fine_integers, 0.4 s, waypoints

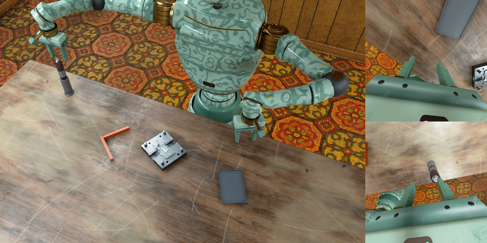R 421 -599 249, 0 1 -100, 1 -100 -1, 56. L 427 260 122, 0 -1 -100, 51 -86 1, 56. Base. Camera 1304 407 1279, -57 -27 -77, -41 91 -2
42085,-59921,24867,-31326,-89,15,5575,42672,25971,12214,30238,8250,-11,5555,0,0,0

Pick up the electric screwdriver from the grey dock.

41387,-62767,24417,-31381,-135,-3,5575,42685,25994,12203,30241,8250,-13,5555,-10,-19,-1
